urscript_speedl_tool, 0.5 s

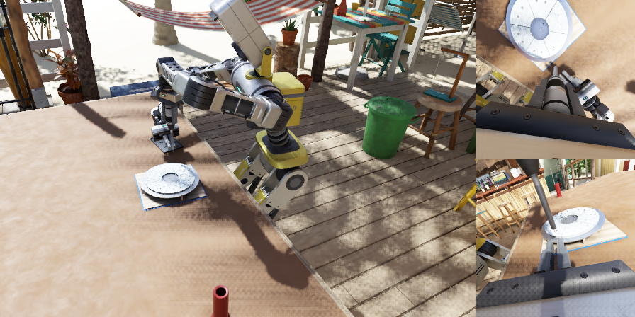R -246 798 1271, 39 22 -89, -92 9 -38, 7. L -233 650 1230, 0 100 0, -81 0 58, 33. Base. Camera 873, 2 55 83, 100 -4 0

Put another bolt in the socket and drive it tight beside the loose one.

speedl(in_tool([-0.046, -0.005, -0.082, -0.36, -0.94, 0.83]), a=5) # right
rq_move(235) # right
speedl(in_tool([0.088, -0.032, 0.031, 0.00, 0.00, 0.00]), a=5) # left
rq_move(201) # left
set_base([0.000, 0.000, 0.000])
